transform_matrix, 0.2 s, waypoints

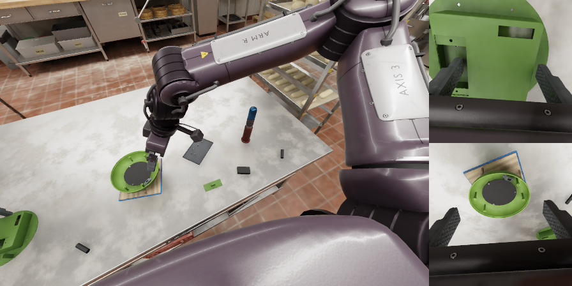R 443 58 261, 16 34 -93, -91 42 0, 110. L 453 671 35, -1 0 -100, 100 1 -1, 96. Base. Head -18 53. Camera 126 -20 672, 57 -19 -80, -31 -95 0
right matrix: -0.388 -0.908 0.156 0.443 -0.844 0.418 0.337 0.058 -0.371 -0.001 -0.929 0.261; gripper: 0.110
left matrix: -0.012 1.000 -0.006 0.453 1.000 0.012 0.005 0.671 0.005 -0.006 -1.000 0.035; gripper: 0.096
base: 0.000 0.000 0.000
head: -0.317 0.924

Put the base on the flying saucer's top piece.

right matrix: -0.388 -0.908 0.156 0.444 -0.844 0.418 0.337 0.058 -0.371 -0.001 -0.929 0.261
left matrix: -0.011 1.000 -0.008 0.453 1.000 0.012 0.003 0.671 0.003 -0.008 -1.000 0.035; gripper: 0.056
